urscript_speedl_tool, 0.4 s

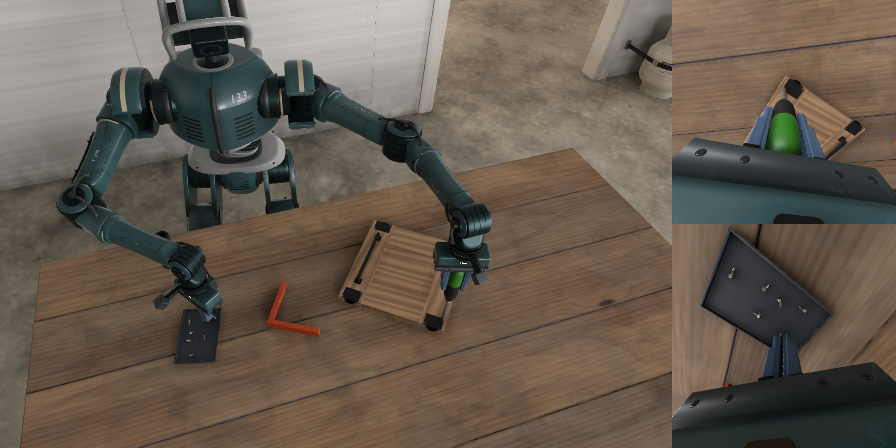R -316 1057 676, 1 100 0, -79 1 61, 2. L 269 922 672, 0 100 0, -100 0 4, 32. Base. Camera 1847, 0 73 68, 100 0 0

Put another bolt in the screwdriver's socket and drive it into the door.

speedl(in_tool([-0.016, -0.015, -0.037, 0.15, -0.05, -0.58]), a=5) # right
rq_move(254) # right
speedl(in_tool([-0.002, 0.001, 0.002, 0.00, 0.00, 0.00]), a=5) # left
rq_move(255) # left
set_base([0.000, 0.000, 0.000])
